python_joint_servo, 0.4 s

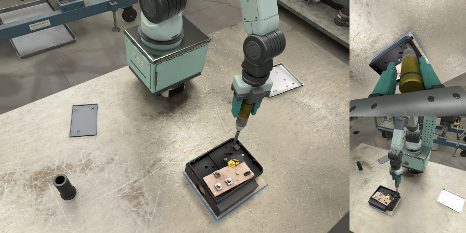R joints -8 23 -5 123 4 28 26, 410 -3 233, 10 0 -99, 42 90 5, 46. Camera 662 -489 829, -46 40 -80, 57 82 8
arm.servo_j([-0.136, 0.399, -0.081, 2.148, 0.063, 0.495, 0.453])
arm.gripper.move(0.046)

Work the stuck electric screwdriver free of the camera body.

arm.servo_j([-0.037, 0.405, 0.009, 2.134, 0.036, 0.511, 0.199])
